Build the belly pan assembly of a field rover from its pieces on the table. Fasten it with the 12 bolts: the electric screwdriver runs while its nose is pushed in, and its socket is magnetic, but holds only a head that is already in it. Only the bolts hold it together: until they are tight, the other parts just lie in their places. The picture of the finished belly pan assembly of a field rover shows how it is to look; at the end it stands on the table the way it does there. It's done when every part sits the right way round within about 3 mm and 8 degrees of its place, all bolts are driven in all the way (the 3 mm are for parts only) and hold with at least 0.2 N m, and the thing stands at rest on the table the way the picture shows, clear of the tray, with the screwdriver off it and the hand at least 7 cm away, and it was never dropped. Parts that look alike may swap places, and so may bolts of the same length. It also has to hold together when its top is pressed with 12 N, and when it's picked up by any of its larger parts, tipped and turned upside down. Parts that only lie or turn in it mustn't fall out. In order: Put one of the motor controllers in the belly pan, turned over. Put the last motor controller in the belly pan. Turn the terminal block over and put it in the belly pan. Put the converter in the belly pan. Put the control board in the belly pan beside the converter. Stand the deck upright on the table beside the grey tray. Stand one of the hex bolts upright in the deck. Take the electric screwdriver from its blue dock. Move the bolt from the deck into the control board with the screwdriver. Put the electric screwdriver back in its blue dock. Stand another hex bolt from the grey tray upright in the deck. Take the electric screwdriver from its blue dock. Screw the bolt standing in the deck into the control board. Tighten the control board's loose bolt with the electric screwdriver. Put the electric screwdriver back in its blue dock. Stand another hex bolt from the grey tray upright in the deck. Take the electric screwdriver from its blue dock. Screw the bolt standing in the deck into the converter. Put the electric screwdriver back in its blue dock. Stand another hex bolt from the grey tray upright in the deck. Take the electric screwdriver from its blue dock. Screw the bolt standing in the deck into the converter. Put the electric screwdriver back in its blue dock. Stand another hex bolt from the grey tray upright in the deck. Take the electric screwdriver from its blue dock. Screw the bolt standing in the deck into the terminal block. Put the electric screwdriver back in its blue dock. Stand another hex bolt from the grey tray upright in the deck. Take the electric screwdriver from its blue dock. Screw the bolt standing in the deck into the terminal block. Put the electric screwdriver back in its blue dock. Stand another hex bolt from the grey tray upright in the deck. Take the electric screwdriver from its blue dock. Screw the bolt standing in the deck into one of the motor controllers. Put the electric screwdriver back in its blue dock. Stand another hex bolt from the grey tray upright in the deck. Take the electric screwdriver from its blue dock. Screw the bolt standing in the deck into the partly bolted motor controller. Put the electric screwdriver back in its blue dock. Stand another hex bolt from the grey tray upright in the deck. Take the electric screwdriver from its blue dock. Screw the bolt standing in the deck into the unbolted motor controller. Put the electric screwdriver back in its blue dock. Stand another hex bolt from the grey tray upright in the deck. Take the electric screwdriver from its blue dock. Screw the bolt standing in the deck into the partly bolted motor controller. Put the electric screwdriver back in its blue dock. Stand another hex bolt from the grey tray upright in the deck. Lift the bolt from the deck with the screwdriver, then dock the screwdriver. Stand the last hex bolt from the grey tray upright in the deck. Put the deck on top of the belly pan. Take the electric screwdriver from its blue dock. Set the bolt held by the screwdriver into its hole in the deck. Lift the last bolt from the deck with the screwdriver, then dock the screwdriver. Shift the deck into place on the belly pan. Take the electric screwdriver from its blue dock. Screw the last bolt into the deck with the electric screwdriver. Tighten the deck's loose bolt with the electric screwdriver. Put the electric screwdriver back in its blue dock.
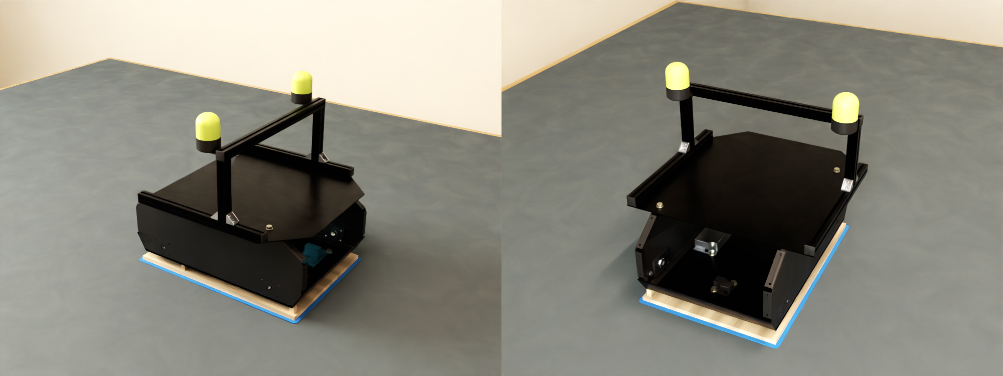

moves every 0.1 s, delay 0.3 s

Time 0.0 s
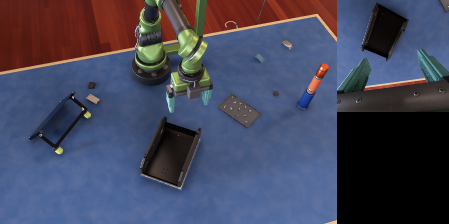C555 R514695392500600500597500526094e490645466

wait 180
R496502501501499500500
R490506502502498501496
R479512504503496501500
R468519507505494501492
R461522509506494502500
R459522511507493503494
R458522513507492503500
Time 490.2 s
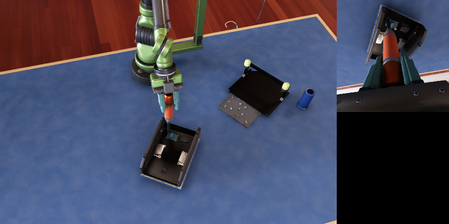C555 R500724409509593465597499523034e487639500

hold
hold
hold
hold
hold
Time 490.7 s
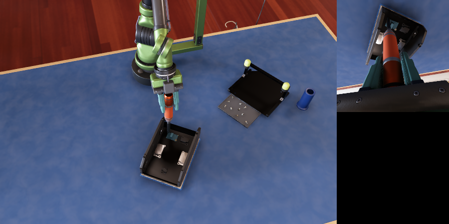C555 R500725409509593465597499523034e487639500

hold
hold
hold
hold
hold
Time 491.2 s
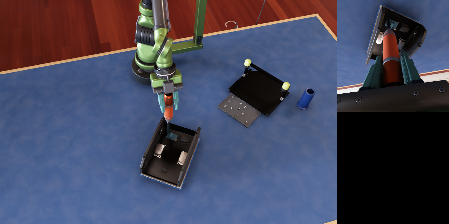C555 R500725409509593465597499523034e487639500

hold
hold
hold
hold
hold
hold
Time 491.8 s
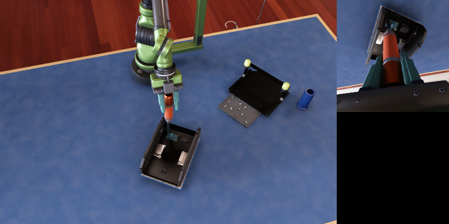C555 R500725409509593465597499523034e487639500

hold
hold
hold
hold
hold
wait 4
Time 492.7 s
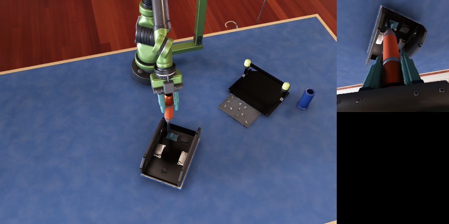C555 R500725409509593465597499523034e487639500

hold
hold
hold
hold
hold
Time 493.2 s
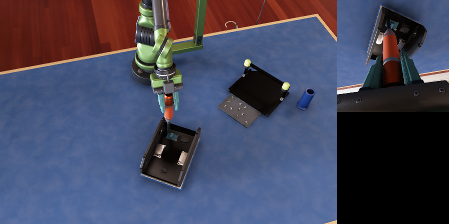C555 R500725409509593465597499523034e487639500

hold
hold
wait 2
R501499501
hold
hold
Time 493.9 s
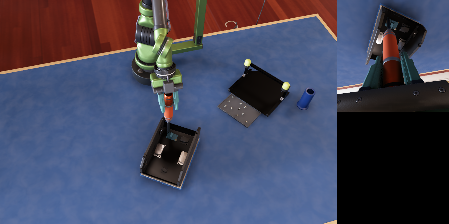C555 R500725409509593465597499523034e487639500

hold
hold
hold
hold
hold
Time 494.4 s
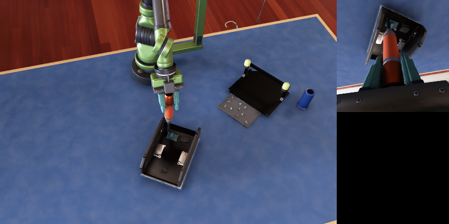C555 R501725410509593465597499523034e487639500

hold
hold
hold
hold
hold
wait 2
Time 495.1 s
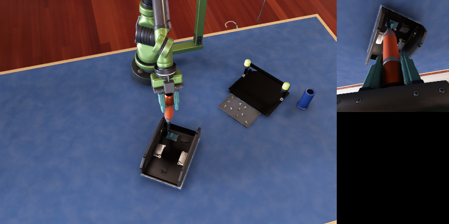C555 R501725410509593465597499523034e487639500

R499499500
hold
hold
hold
hold
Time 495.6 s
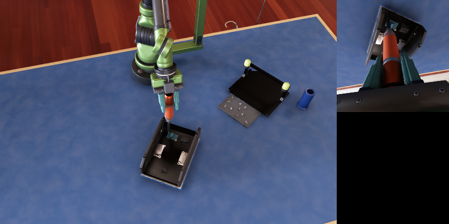C555 R501725410509593466597499523034e487639500

hold
hold
R500500500
hold
R500501500
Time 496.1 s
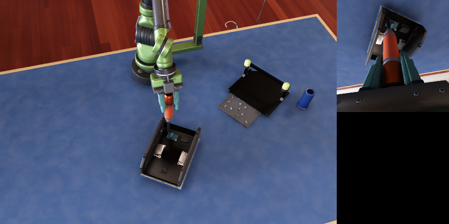C555 R501725410509593466597499523034e487639500

hold
R500500500
R500500499
hold
hold
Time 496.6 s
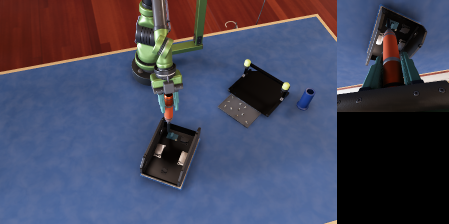C555 R500725410509593465597499523034e487639500

hold
hold
hold
hold
hold
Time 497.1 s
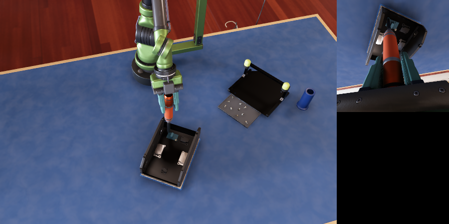C555 R500725409509593466597499523034e486639499

hold
hold
hold
hold
hold
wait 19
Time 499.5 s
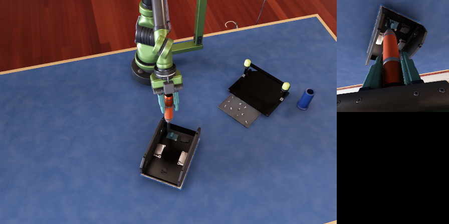C555 R500725409509593466597499523034e486639499

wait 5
R500502500
R500503500
R500504500
R500504500
hold
hold
R501503501
hold
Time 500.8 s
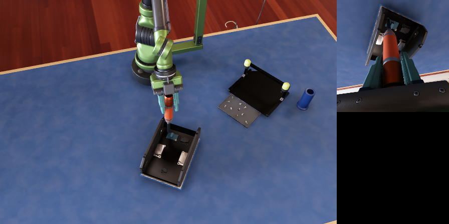C555 R500726409509593465597499523034e486639499

hold
hold
hold
hold
hold
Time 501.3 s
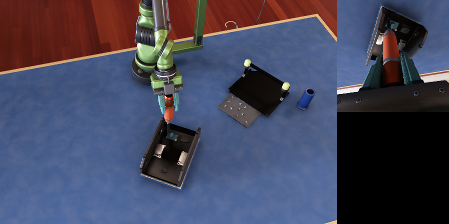C555 R500726409509593465597499523034e486639499

hold
hold
hold
R500501500
R501499500
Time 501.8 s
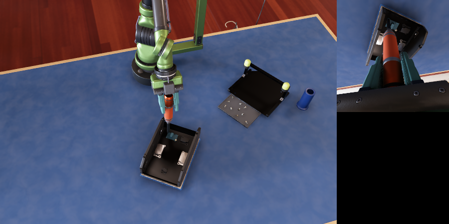C555 R500726409509593465597499523034e486639499

R501499500
hold
hold
hold
hold
